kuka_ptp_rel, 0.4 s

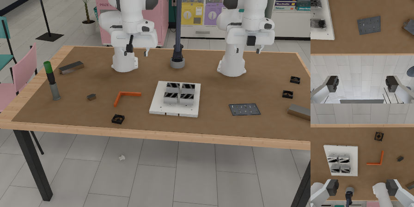R joints 16 7 5 101 -1 72 21, 623 -149 387, -1 1 -100, 0 -100 -1, 80. L joints 3 -15 -1 129 0 66 2, 531 346 374, 1 0 -100, 0 100 0, 80. Camera 1746 107 939, -80 -12 -59, -13 99 -3

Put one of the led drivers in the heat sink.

L: PTP_REL {A1 -0.61, A2 0.00, A3 -0.49, A4 1.19, A5 -0.15, A6 -1.19, A7 0.48}
